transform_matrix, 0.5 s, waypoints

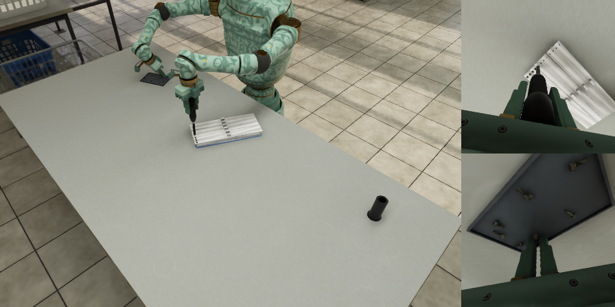R 460 -329 18, -47 3 -88, -5 -100 0, 8. L 661 213 175, 1 0 -100, -100 -5 -1, 34. Base. Camera 1275 1115 965, -48 -53 -70, -73 68 -1
right matrix: 0.880 -0.054 -0.471 0.460 -0.046 -0.999 0.029 -0.329 -0.472 -0.004 -0.881 0.018; gripper: 0.008
left matrix: 0.046 -0.999 0.005 0.661 -0.999 -0.046 0.001 0.213 -0.001 -0.005 -1.000 0.175; gripper: 0.034
base: 0.000 0.000 0.000

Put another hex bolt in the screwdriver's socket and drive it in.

right matrix: 0.880 -0.054 -0.473 0.460 -0.046 -0.999 0.030 -0.329 -0.473 -0.005 -0.881 0.018; gripper: 0.003
left matrix: 0.046 -0.999 0.006 0.661 -0.999 -0.046 0.001 0.213 -0.001 -0.006 -1.000 0.176; gripper: 0.024
